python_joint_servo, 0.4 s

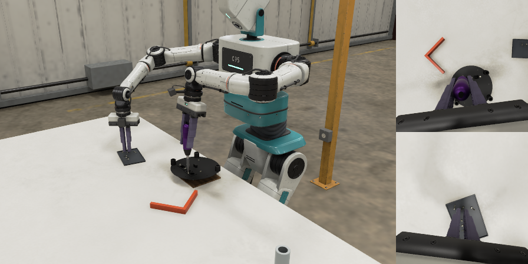R joints 86 41 -109 75 -88 69 160, 535 -292 29, -1 0 -100, -80 59 1, 10. L joints 93 30 -93 112 -98 87 -95, 435 85 170, 17 1 -98, 5 -100 0, 33. Torso joints 358. Base. Camera 1081 1237 751, -48 -79 -38, -85 52 -2
right.servo_j([1.496, 0.721, -1.897, 1.316, -1.528, 1.197, 2.801])
right.gripper.move(0.010)
left.servo_j([1.625, 0.518, -1.622, 1.954, -1.711, 1.515, -1.652])
left.gripper.move(0.033)
torso.move(0.358)
base.move(0.000, 0.000, 0.000)

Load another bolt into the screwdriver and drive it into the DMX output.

right.servo_j([1.497, 0.722, -1.897, 1.317, -1.528, 1.197, 2.801])
left.servo_j([1.621, 0.520, -1.626, 1.959, -1.717, 1.512, -1.648])
left.gripper.move(0.023)
